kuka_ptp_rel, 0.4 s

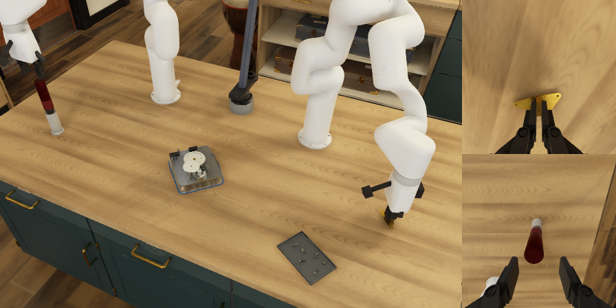R joints -37 -2 4 113 0 70 -34, 445 -588 1029, 0 0 -100, 0 -100 0, 60. L joints -39 11 -10 139 3 29 -120, 337 648 799, 0 1 -100, -93 -37 0, 7. Camera 1240 533 1739, -67 -31 -68, -43 90 0

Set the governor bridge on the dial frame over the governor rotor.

L: PTP_REL {A1 2.99, A2 -6.32, A3 0.40, A4 1.06, A5 -2.42, A6 4.84, A7 10.30}
L: GRIP(0.0)
